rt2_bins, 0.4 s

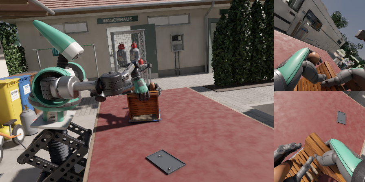R 547 -10 163, 16 45 -88, 16 -89 -43, 0, tips 25 44 122, 20 58 122, 4 47 125, -11 46 119, -28 51 108. L 609 10 198, -13 -98 -17, -98 14 -10, 40, tips 13 -7 124, 21 -62 125, 4 -62 125, -13 -63 121, -28 -65 109. Base. Camera 358 -1144 481, 12 97 -22, 99 -14 -9

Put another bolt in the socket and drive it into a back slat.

0 128 128 128 128 128 128 255 128 128 128 128 128 128 128 128 128 128 128 128 128 128 128 128 128 128 128 128 128 189 128 128 128 128 128 128 128 128 128 128 128 128 128 128 128 128 128 128
